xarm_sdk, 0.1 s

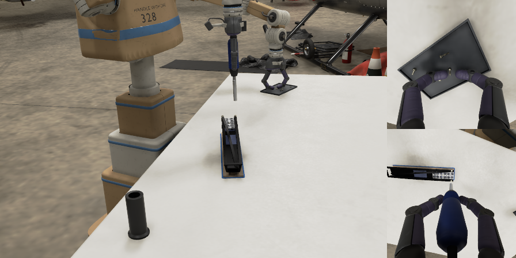R 481 -155 238, 1 -4 -100, -45 89 -4, 26, tips 0 -22 146, 0 21 146. L 437 370 1, 0 0 -100, -70 -72 0, 13, tips 0 15 130, 0 -14 130. Base. Camera 1042 -1380 558, -47 80 -37, 87 49 -6
right.set_servo_cartesian([480.5, -154.6, 237.8, -177.8, -0.2, -153.0])
right.set_gripper_position(176)
right.move_thumb(0.0, -21.9, 145.7)
right.move_index(0.0, 20.7, 146.0)
left.set_servo_cartesian([437.3, 369.6, 1.5, -179.7, -0.1, -44.3])
left.set_gripper_position(86)
left.move_thumb(0.0, 15.1, 130.1)
left.move_index(0.0, -14.3, 130.3)
base.move(0.0, 0.0, 0.0)

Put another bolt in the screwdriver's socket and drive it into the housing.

right.set_servo_cartesian([480.4, -154.5, 238.7, -177.7, -0.4, -153.1])
right.set_gripper_position(74)
right.move_thumb(0.0, -5.1, 139.7)
right.move_index(0.0, -3.5, 135.9)
left.set_servo_cartesian([436.4, 369.8, 0.1, -179.9, -0.1, -44.3])
left.set_gripper_position(100)
left.move_thumb(0.0, 15.7, 130.7)
left.move_index(0.0, -15.6, 131.8)
